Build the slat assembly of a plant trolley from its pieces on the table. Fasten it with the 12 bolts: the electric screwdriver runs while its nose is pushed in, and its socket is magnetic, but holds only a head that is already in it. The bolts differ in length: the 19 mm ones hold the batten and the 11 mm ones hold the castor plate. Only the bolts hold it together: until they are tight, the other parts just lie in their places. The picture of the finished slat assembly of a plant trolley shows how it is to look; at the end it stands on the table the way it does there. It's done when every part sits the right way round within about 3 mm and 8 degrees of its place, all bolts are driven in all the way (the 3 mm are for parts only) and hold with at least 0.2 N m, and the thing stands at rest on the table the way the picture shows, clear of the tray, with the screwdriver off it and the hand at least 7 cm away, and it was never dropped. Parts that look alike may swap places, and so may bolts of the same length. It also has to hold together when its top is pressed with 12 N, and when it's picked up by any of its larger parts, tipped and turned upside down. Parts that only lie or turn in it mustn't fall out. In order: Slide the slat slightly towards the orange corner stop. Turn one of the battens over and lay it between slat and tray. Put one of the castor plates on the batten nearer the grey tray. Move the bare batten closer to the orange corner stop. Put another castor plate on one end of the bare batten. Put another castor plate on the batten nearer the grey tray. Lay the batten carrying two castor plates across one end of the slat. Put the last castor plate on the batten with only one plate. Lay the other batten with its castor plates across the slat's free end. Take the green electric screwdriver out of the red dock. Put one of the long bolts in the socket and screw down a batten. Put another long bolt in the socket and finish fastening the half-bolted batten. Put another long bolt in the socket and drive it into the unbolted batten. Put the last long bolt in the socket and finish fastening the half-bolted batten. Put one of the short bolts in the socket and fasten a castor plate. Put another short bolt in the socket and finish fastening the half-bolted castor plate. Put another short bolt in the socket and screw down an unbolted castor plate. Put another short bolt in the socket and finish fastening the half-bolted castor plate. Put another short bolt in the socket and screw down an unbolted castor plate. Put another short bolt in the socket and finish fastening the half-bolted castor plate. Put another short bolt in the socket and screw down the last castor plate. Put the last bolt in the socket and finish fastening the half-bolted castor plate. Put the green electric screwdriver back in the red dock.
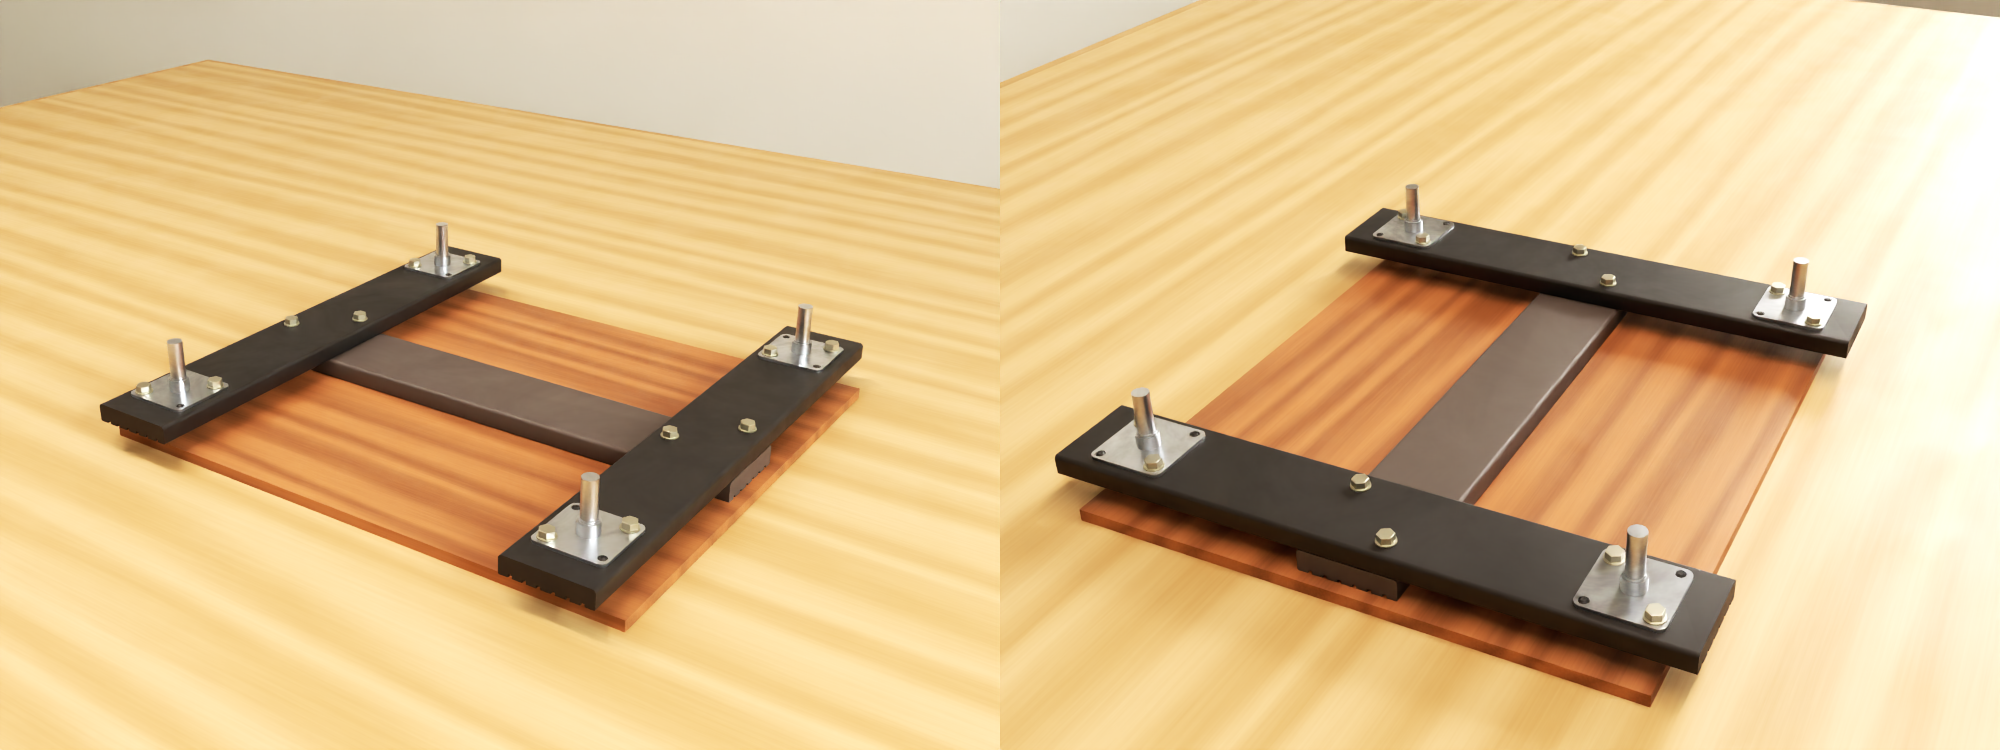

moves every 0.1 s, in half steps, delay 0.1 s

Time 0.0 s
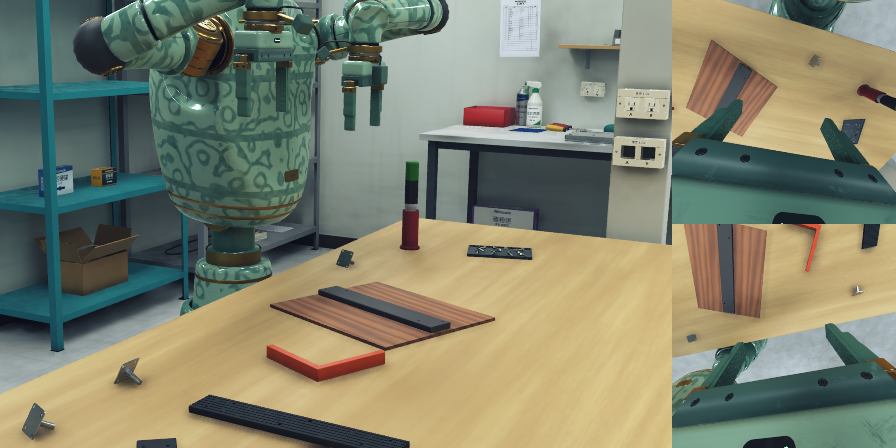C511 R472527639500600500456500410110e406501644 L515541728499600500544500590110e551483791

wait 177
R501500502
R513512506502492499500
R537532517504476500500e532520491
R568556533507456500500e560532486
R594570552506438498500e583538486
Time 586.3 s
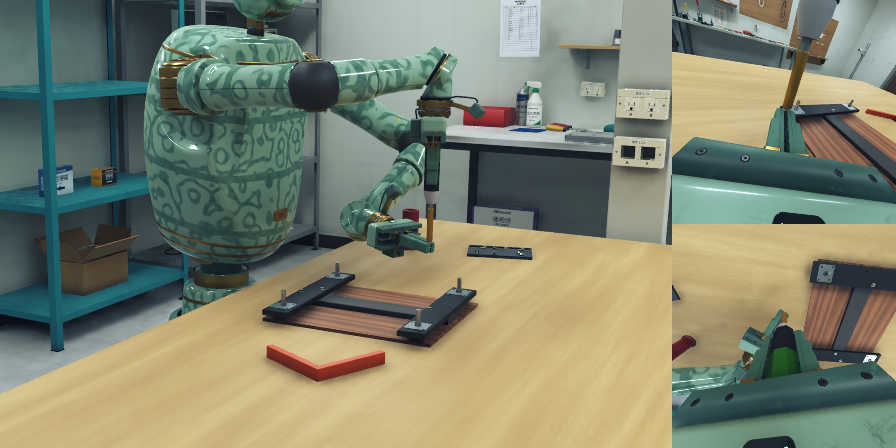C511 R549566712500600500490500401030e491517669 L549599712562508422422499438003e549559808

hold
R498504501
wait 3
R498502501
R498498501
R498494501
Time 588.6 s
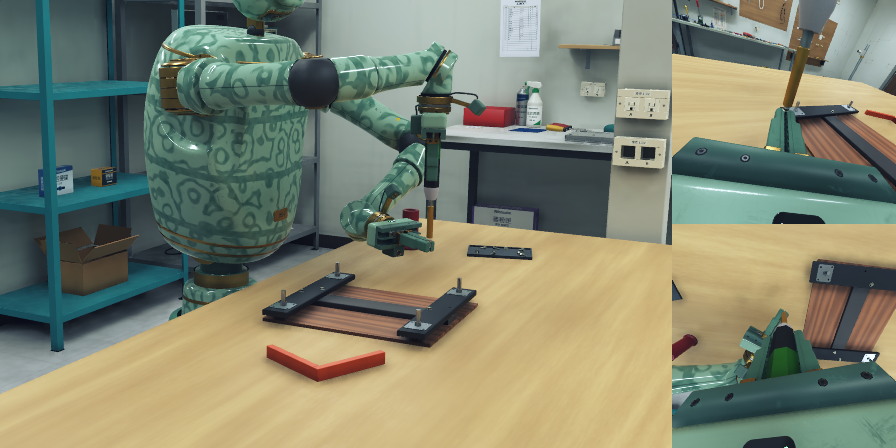C511 R549564712500600500490500401030e491515669 L549598712562507422422499437002e549559808

R509486499
R506490498
R506492498
R504494500 L498500501
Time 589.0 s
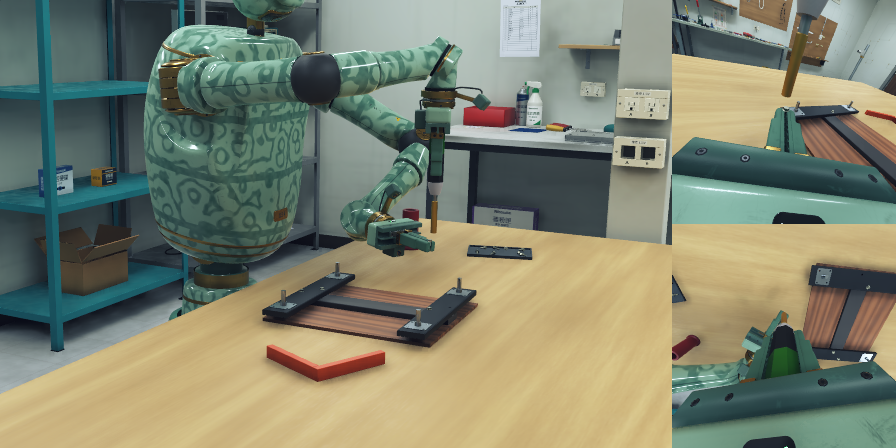C511 R551561712500600500490500401030e492514670 L549598712562507422422499437003e549559808

hold
hold
hold
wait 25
R491502501
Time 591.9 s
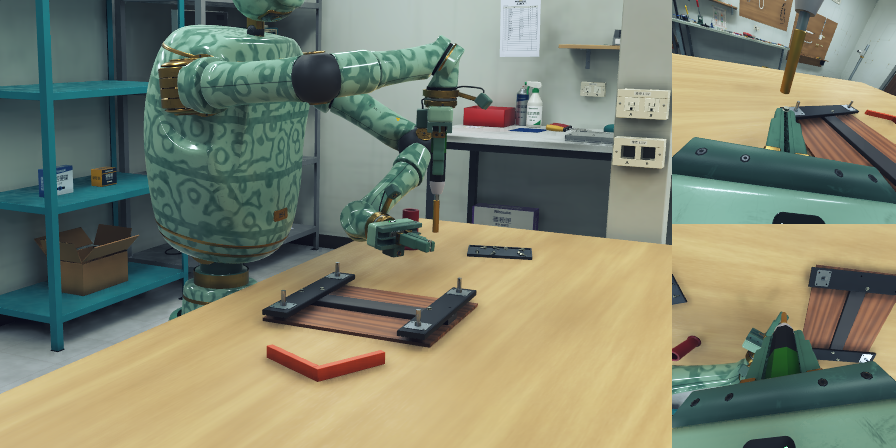C511 R552561712500600500490500401030e492514670 L549598712562507422422499438003e549559808

R482510502
R482514502
R488512500
R496508500
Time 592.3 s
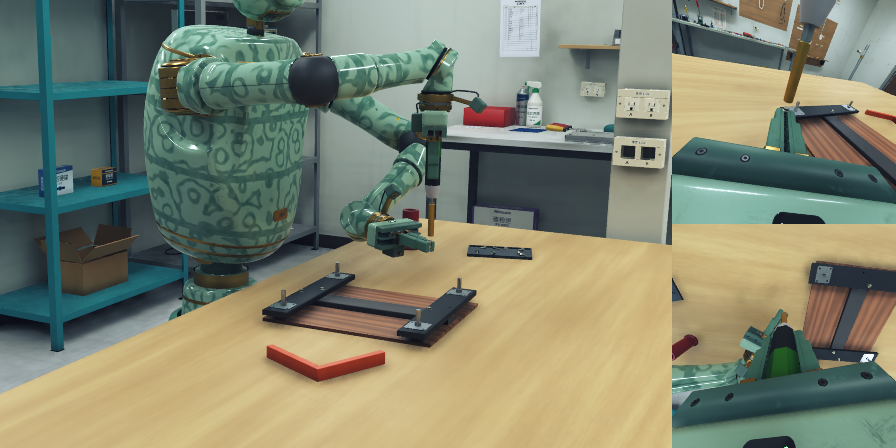C511 R549564712500600500490500401030e491515669 L549598712562507422422499438003e549559808

R498504501
R498502501
R498502501
R498504501
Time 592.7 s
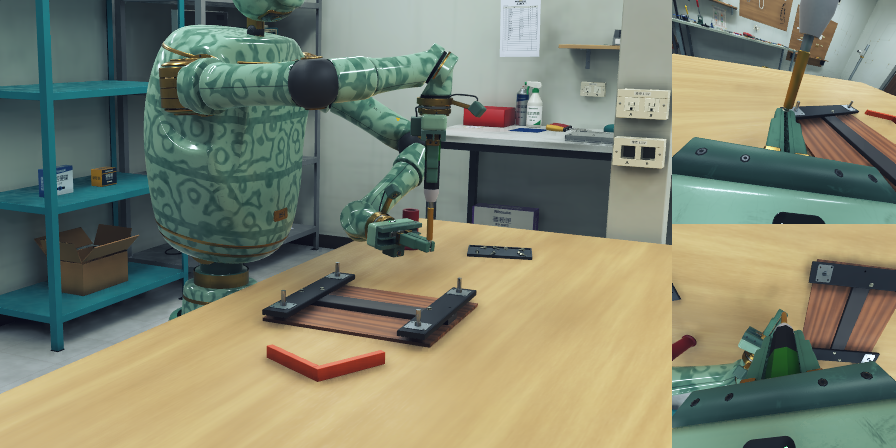C511 R549565712500600500490500401030e491516668 L549598712562507422422499437003e549559808

R499506503
R499508503
R500512500
R500512500
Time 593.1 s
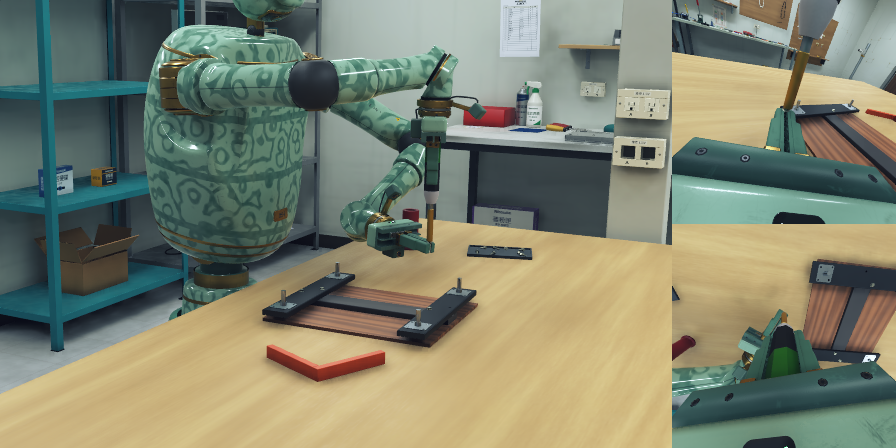C511 R549566712500600500490500401030e491516669 L549599712562508422422499437003e549559808

L499492498
R499508503
hold
hold
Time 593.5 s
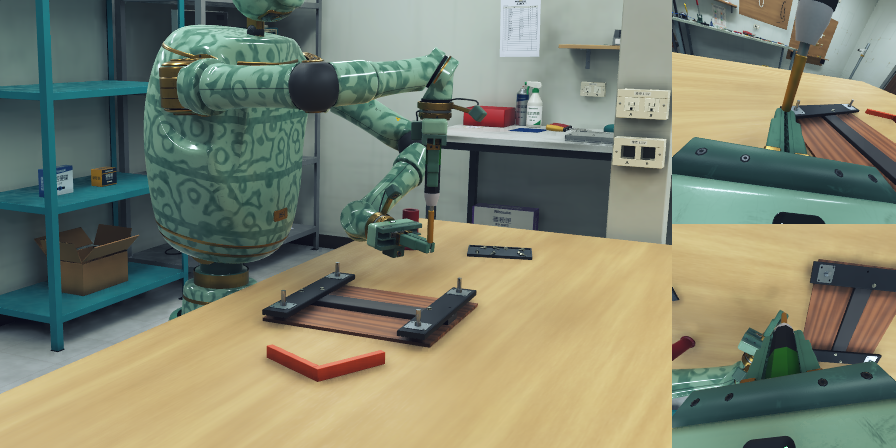C511 R549567712500600500490500401030e491517669 L549599712562508422422499438003e549559808

R497504499500502500500
hold
hold
R498502501
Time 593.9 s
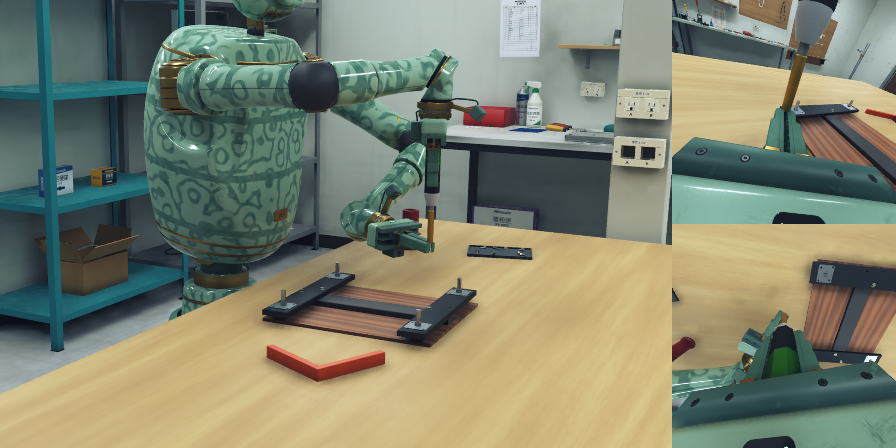C511 R549567712500600500489500401030e491517669 L549599712562508422422499438004e549559808

R497498502
R497494502
R497494502500500500500
R497496502
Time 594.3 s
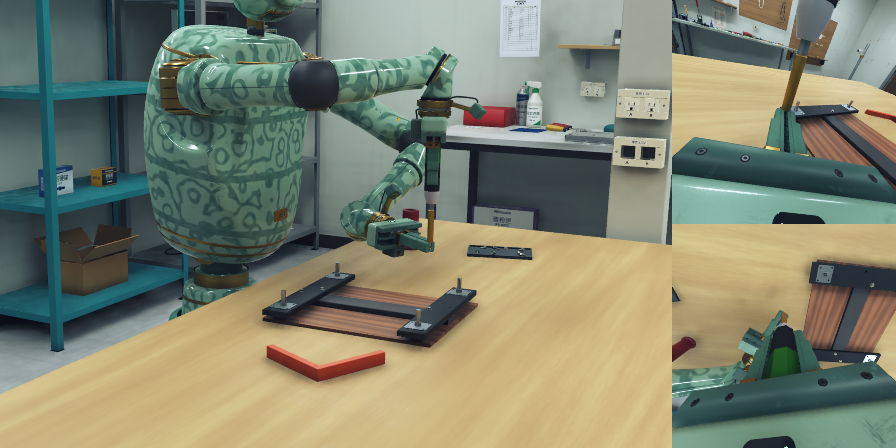C511 R549566712500600500489500401030e491516669 L549598712562508422422499438003e549559808

hold
R498498501
hold
hold
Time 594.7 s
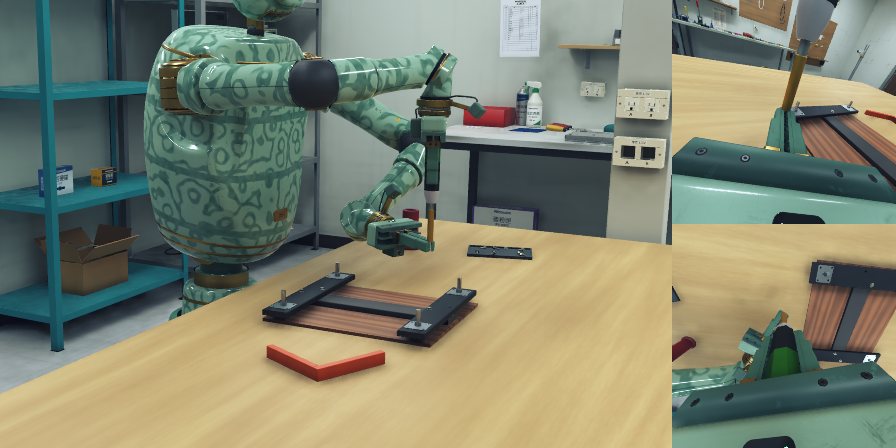C511 R549566712500600500489500401030e491516669 L549598712562507422422499438003e549559808

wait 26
L500500500500500500514
L500500500500500500513
hold
L498498501
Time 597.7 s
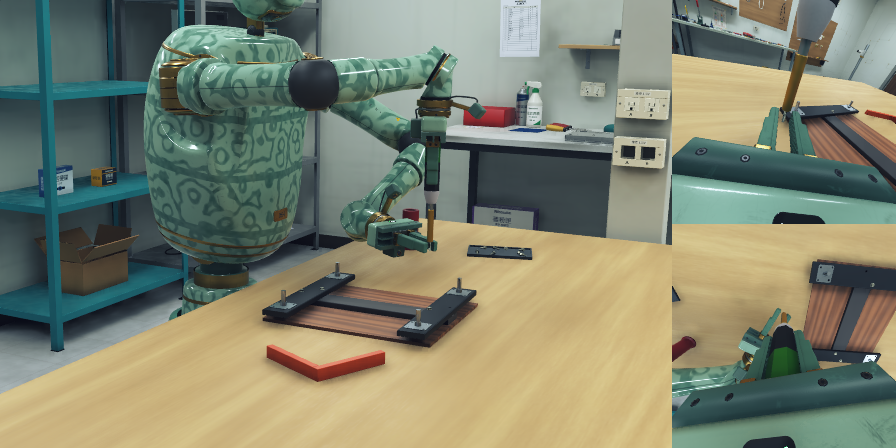C511 R549566712500600500489500401030e491516669 L549598712562507422422499438017e549559808

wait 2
R498496501
R498494501
R498490501
R500484500 L497498502
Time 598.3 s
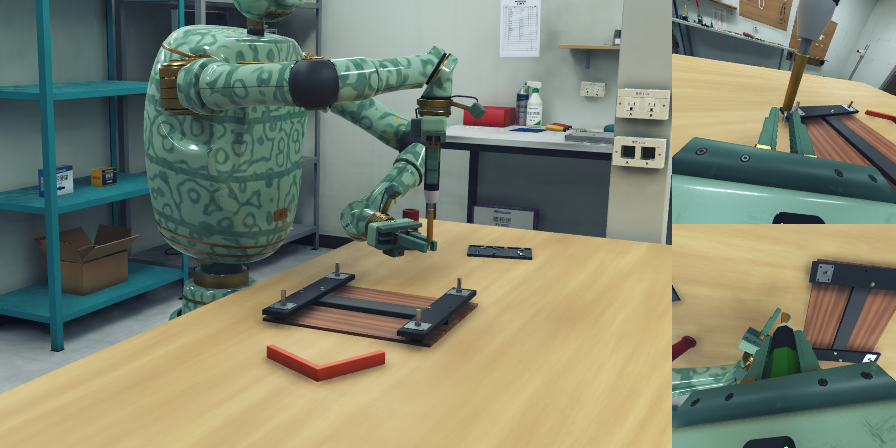C511 R549566712500600500489500401030e491516669 L549598712562507422422499438016e549559808

R500476500 L496498505500500500496
R499468498 L492498510
R498466489 L491498520499500506500
R501472471 L496500531497498521500
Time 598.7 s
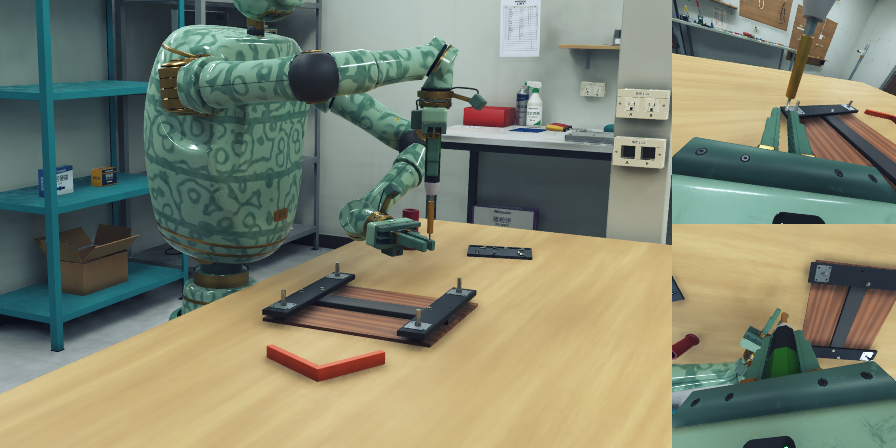C511 R549561712500600500489500401030e491513669 L548598713562508422422499438012e549559809

R502482451 L507504545493496538500e516484549
R505492429 L522506557490494559500
R504498412 L533508567487492574500
R507500401e475520468 L540512574487486584500
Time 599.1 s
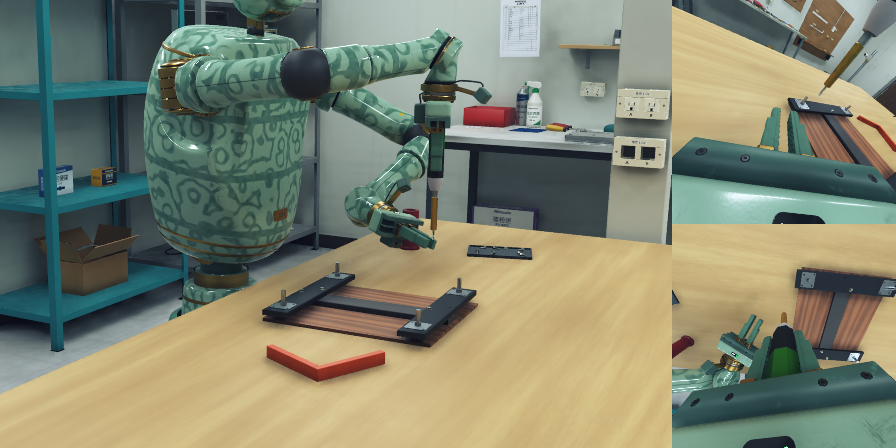C511 R550558700500600500489500401030e488512665 L551599723560524423429471436012e552556818

R507500401 L541512576488480586500e513446596
R508504400 L543512579490474586500
R507502401 L541510580495468586500
R505502400 L541512580498462584500
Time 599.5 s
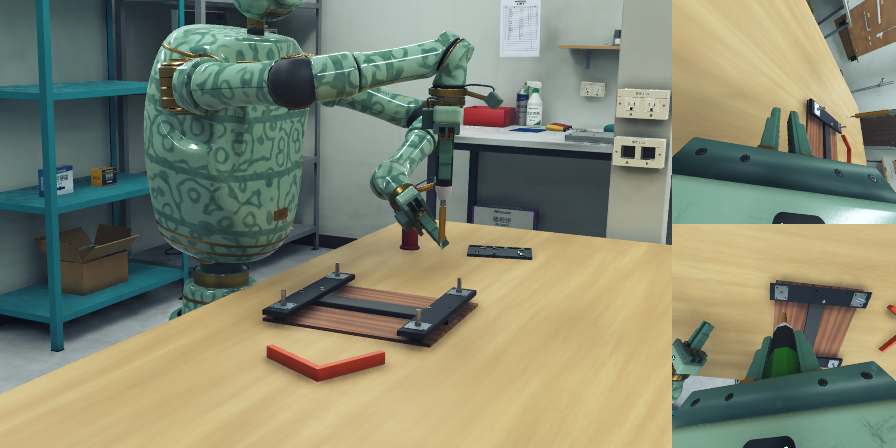C511 R551559680500600501489500401030e483515660 L560602739548551429470433432012e555546839

R507502399 L543508579500458583500
R506510411 L541508580502454579500e498430546
R502520432 L541508583507448576500
R502528461 L541510583512444572500
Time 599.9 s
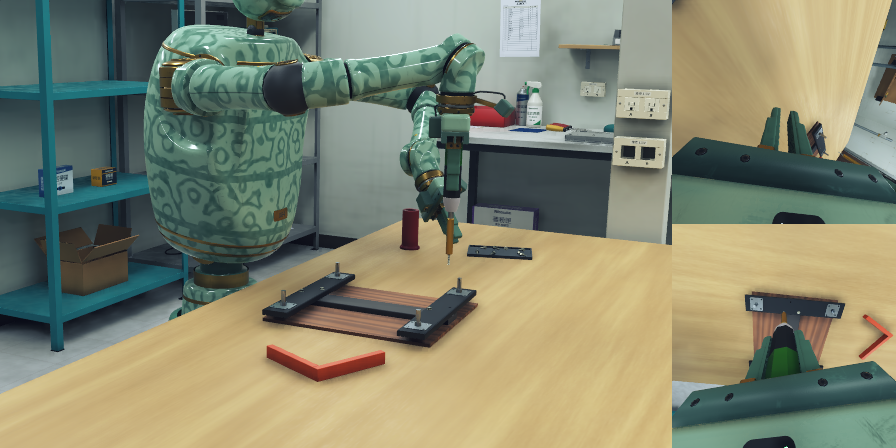C511 R553561660499600501489501401030e481518658 L568604756531575441533434433012e554533853

R500536481 L544510586518440569500
R500542496 L544510586522438564500
R498544501 L543510584524438561500
R498540501 L535514575523442552500
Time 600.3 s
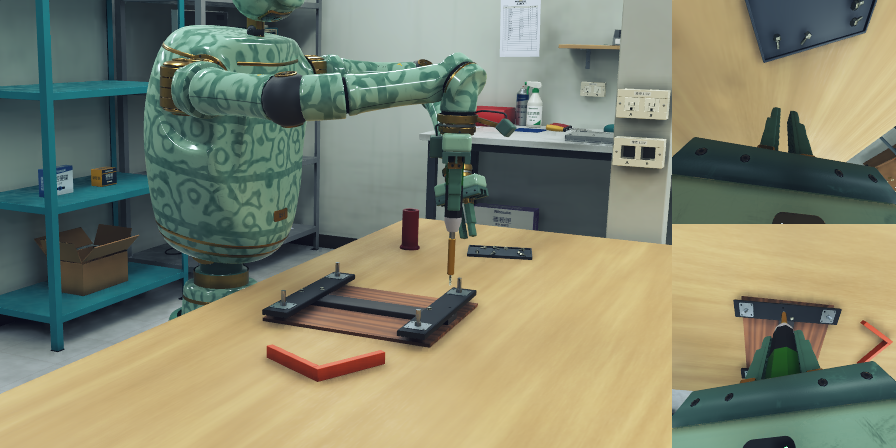C511 R553569656500600500489500401030e481522657 L577606773512591460583469454012e553522856

R497534502 L526518564524452542500
R497522502 L517522546520466528500
R498512501 L510524527512480516500
L506522513507490507500
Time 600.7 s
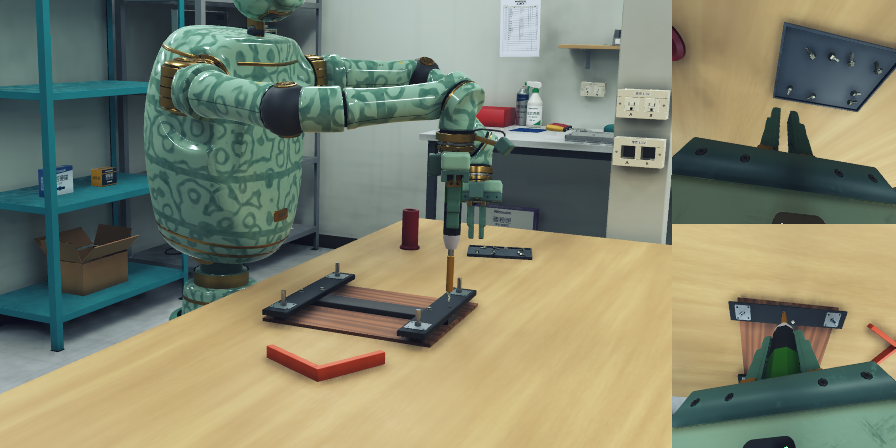C511 R553576656500600500489500401030e480527657 L583610784497597474598498481012e554520854

L503514505
L499506503
hold
hold
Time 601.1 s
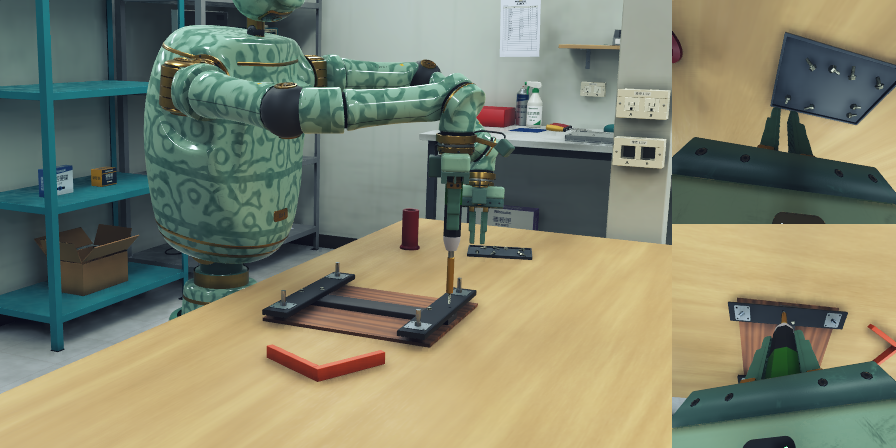C511 R553577656500600500489500401030e480527657 L583612785496597476599500483012e555522853

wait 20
R499500503
R502504503
R502506503
R501504502
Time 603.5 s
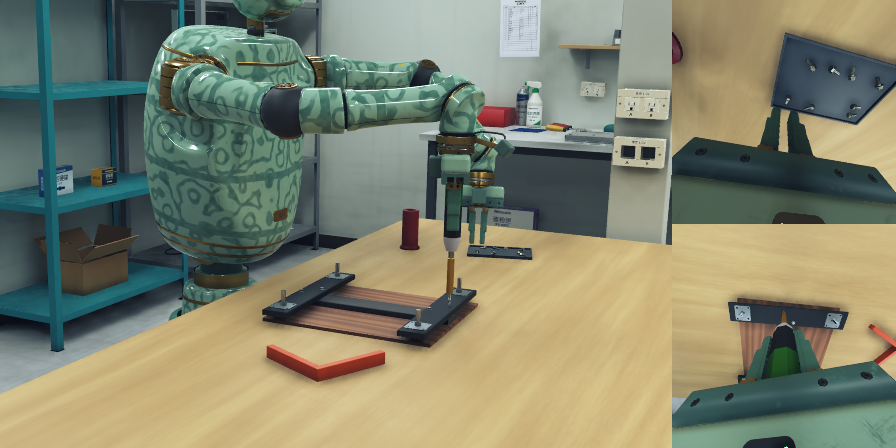C511 R553577656500600500489500401030e481527657 L583612785496597476599500483012e555522853

R498502501
R497502499
R497502499
R500504500
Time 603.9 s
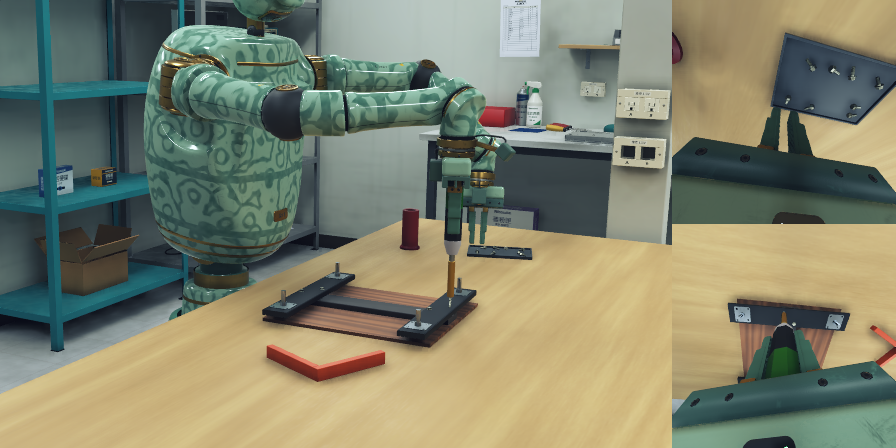C511 R553579656500600500489500401030e481528657 L583612785496597476599500483012e555522853

R501506502
R499508503
R498504501
R497500499
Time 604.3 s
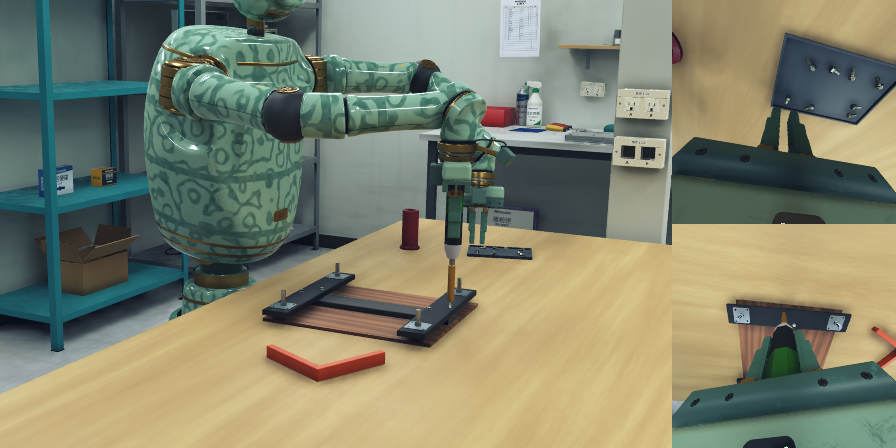C511 R553581657500600500489500401030e481529658 L583612785496597476599500483012e555522853

R498500501
R498502501
R498502501
R498502501
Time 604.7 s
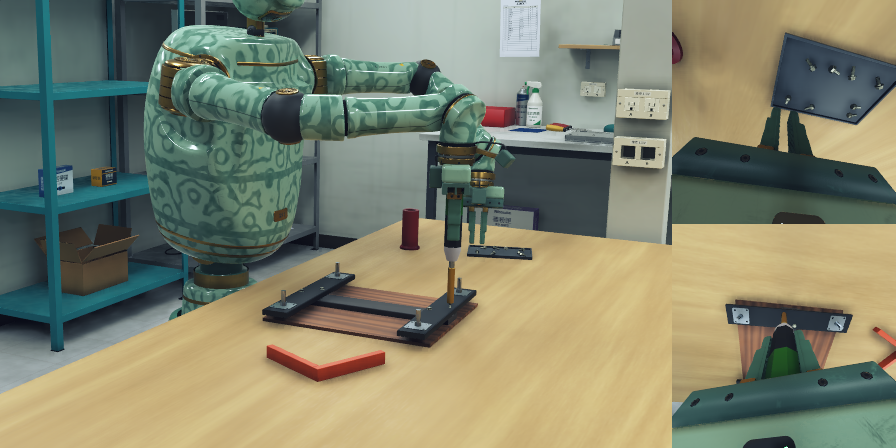C511 R553581656500600500489500401030e481530657 L583612785496597476599500483012e555522853

R498502501
R498504501
R498506501
R498496501
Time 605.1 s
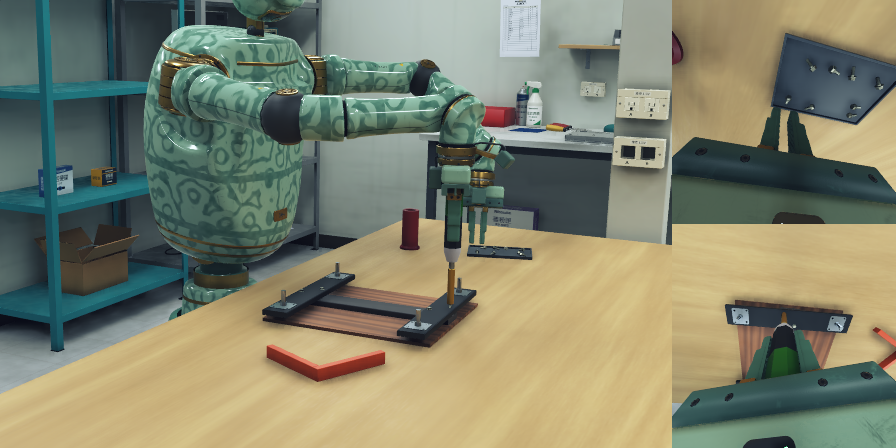C511 R553582656500600500489500401030e481530657 L583612785496597476599500483012e555522853

hold
hold
hold
hold
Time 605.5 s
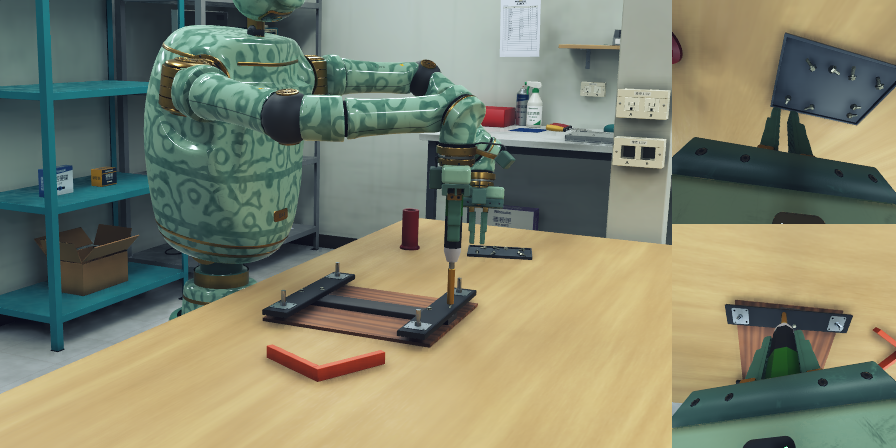C511 R553582656500600500489500401030e481530657 L583612785496597476599500483012e555522853

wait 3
R498500501
R498504501
R498508501
R498510501
hold
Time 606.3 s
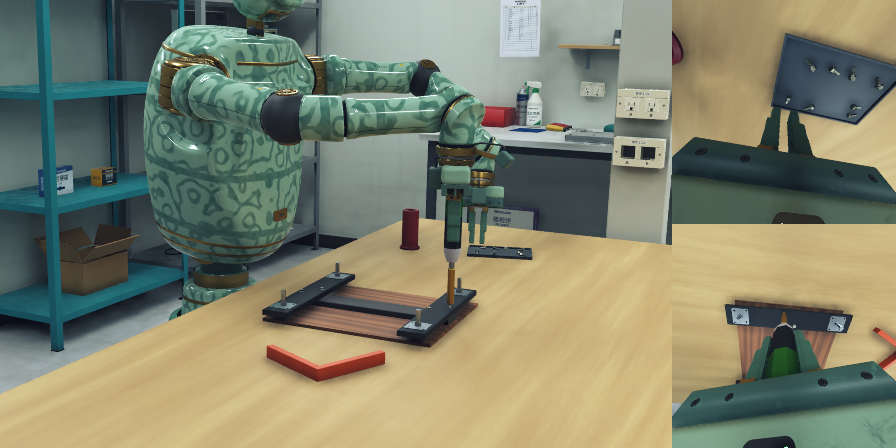C511 R553582657500600500489500401030e480530657 L583612785496597476599500483012e555522853

R498508501
hold
R498508501
hold
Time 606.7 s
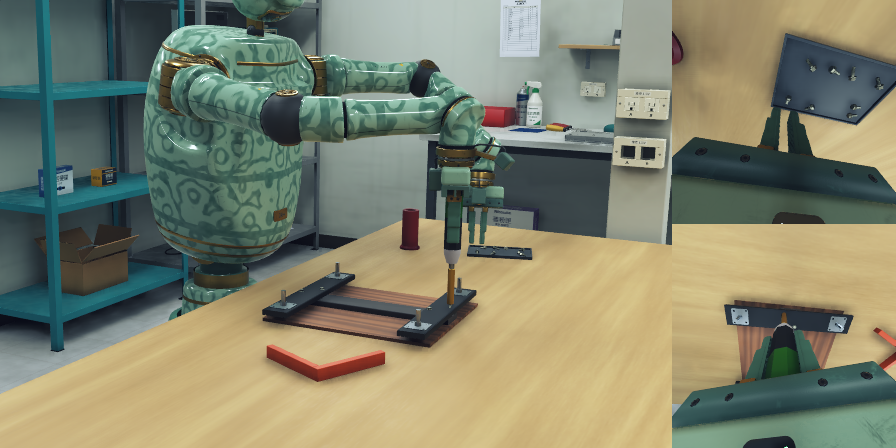C511 R553582657500600499489499401030e481530658 L583612785496597476599500483012e555522853

R498508501
hold
R498508501
hold
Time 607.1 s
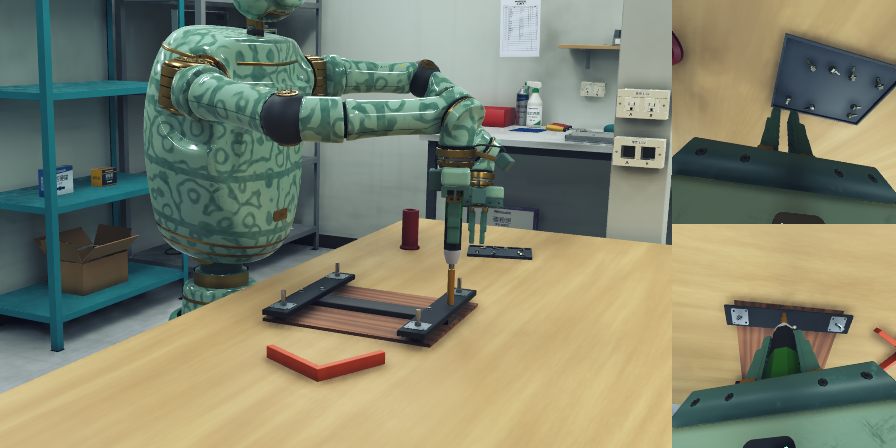C511 R553583657500600499489499401030e481530658 L583612785496597476599500483012e555522853

R498510501
hold
hold
hold
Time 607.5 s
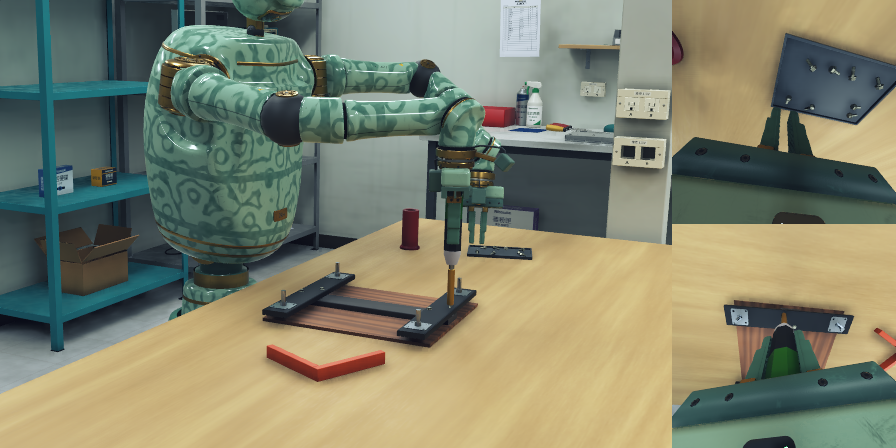C511 R553583657500600499489499401030e481531658 L583612785496597476599500483012e555522853

hold
hold
R498508501
hold
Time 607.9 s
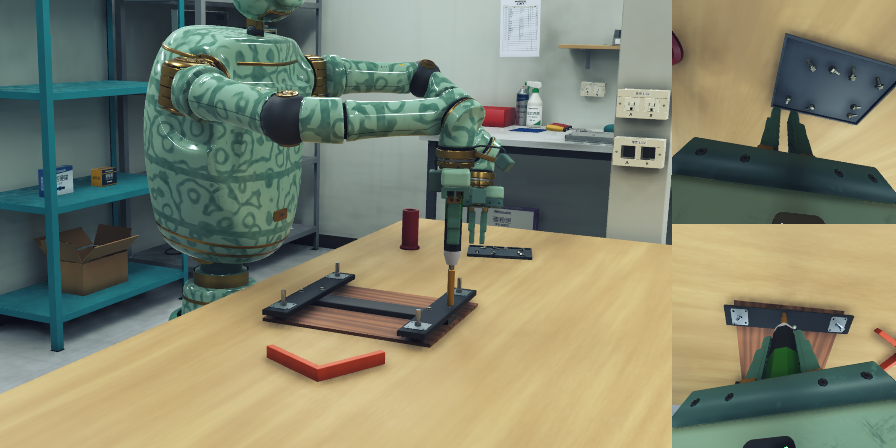C511 R553583657500600499489499401030e481531658 L583612785496597476599500483012e555522853

R498510501
hold
hold
hold
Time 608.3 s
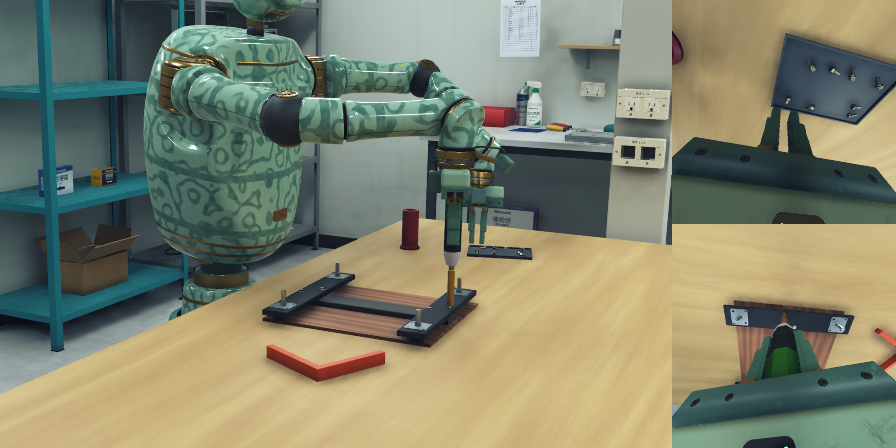C511 R553583657500600499489499401030e480531658 L583612785496597476599500483012e555522853

hold
hold
R498508501
hold
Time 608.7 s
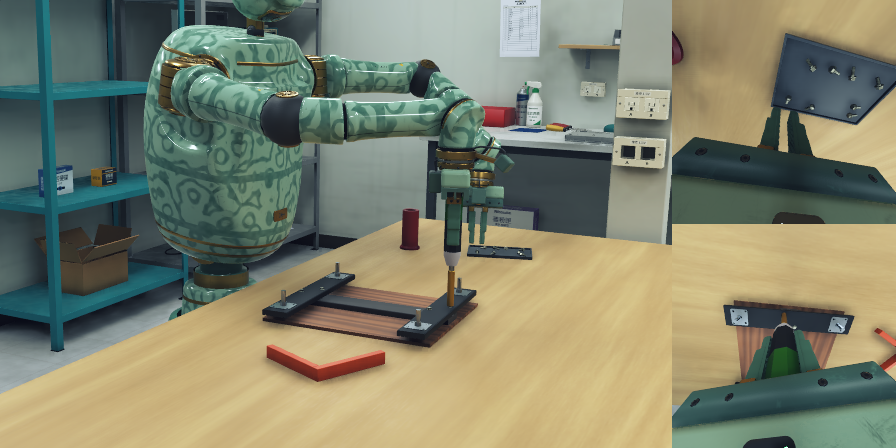C511 R553583657500600499489499401030e480531658 L583612785496597476599500483012e555522853

R498510501
hold
hold
hold
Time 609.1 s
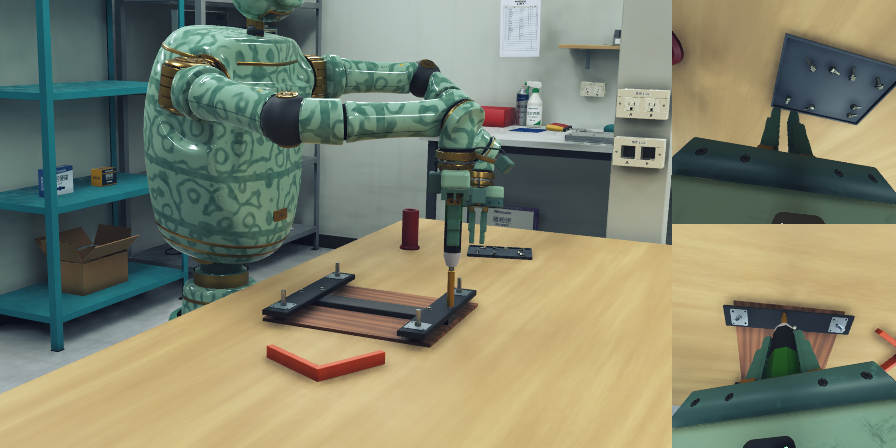C511 R553584657500600499489499401030e480531658 L583612785496597476599500483012e555522853

hold
hold
R498508501
hold
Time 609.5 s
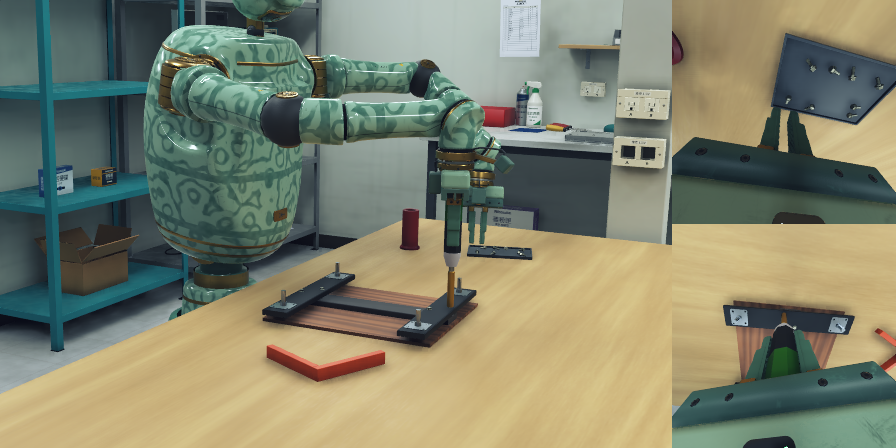C511 R553584657500600499489499401030e480531658 L583612785496597476599500483012e555522853

hold
R498510501
hold
hold
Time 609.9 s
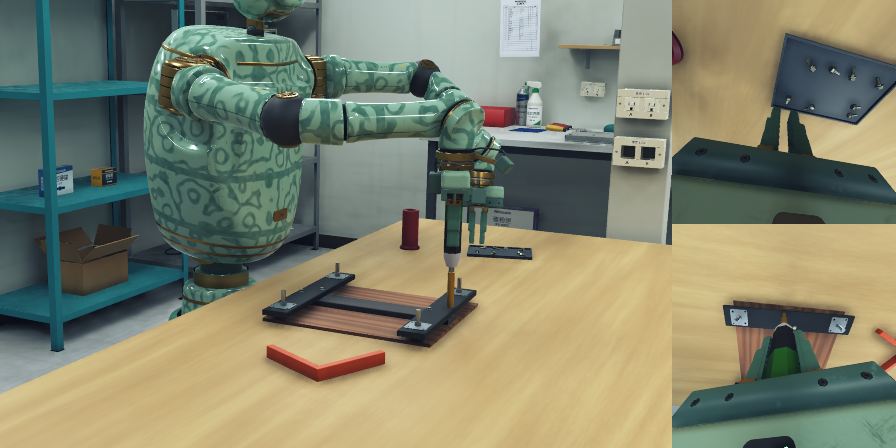C511 R553584657500600499489499401030e480531658 L583612785496597476599500483012e555522853

hold
hold
hold
hold
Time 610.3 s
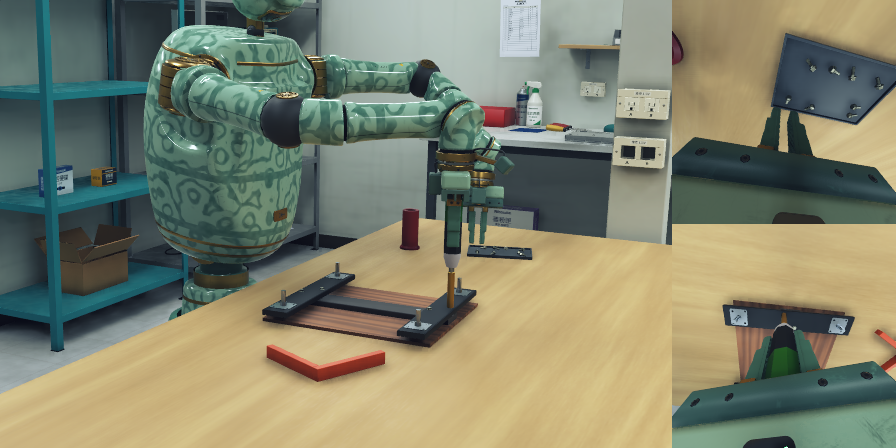C511 R553584657500600499490499400030e480531658 L583612785496597476599500483012e555522853

hold
hold
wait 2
Re502534511
hold
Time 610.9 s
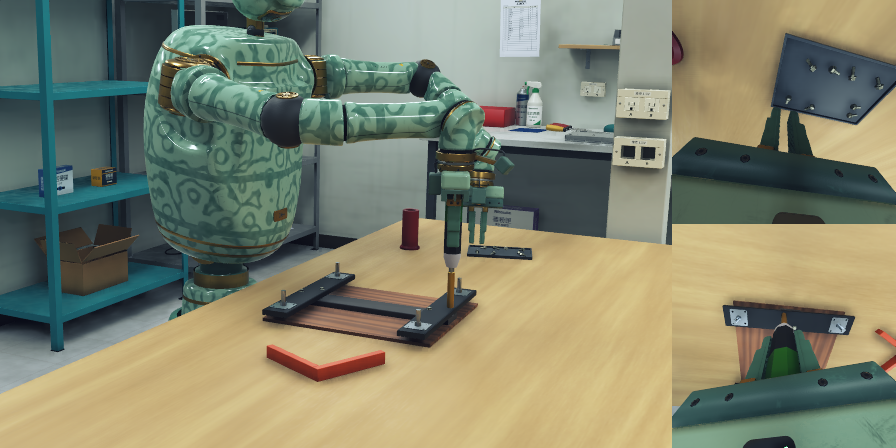C511 R553584657500600499489499401030e480531658 L583612785496597476599500483012e555522853

hold
R499502498
R500498500
R500490500
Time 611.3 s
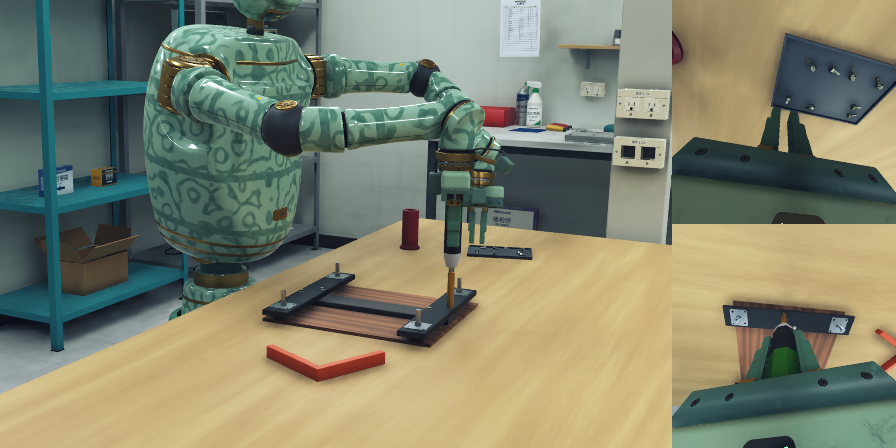C511 R553584657500600499489499401030e481535659 L583612785496597476599500483012e555522853

R500484500
hold
hold
hold
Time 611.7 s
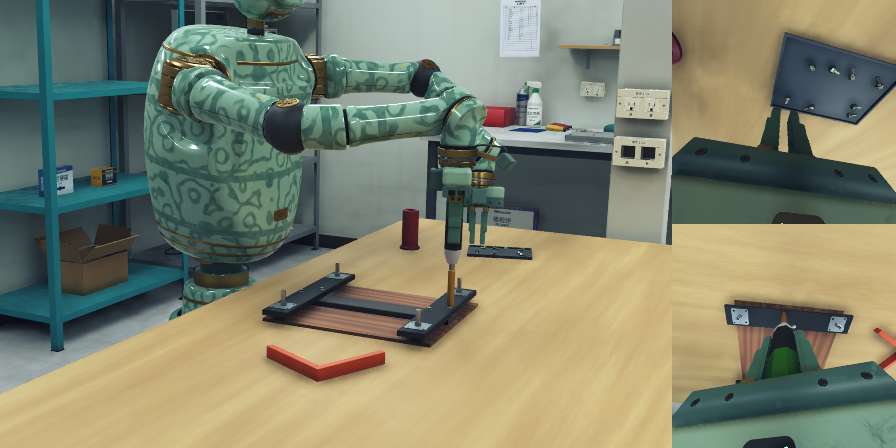C511 R553582656499600500489500401030e481534659 L583612785496597476599500483012e555522853

hold
hold
R498496501
hold
hold
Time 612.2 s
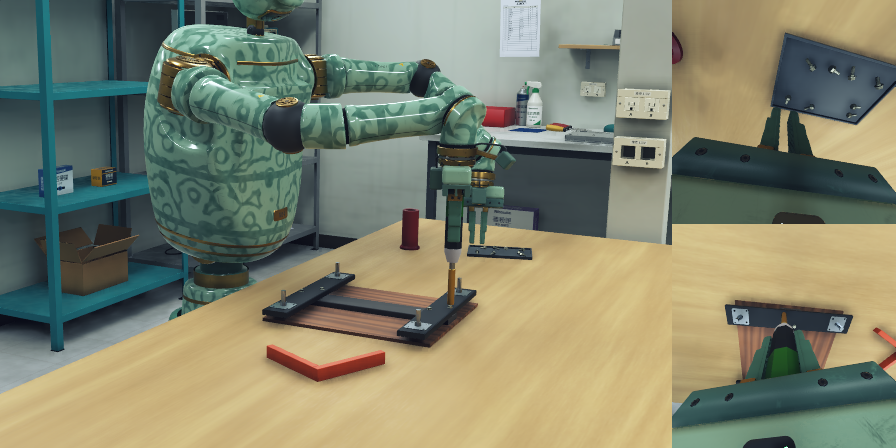C511 R553582656500600500489500401030e481534659 L583612785496597476599500483012e555522853

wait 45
L498500501
L501504502500504500500
L501508502499506498500
L500510500
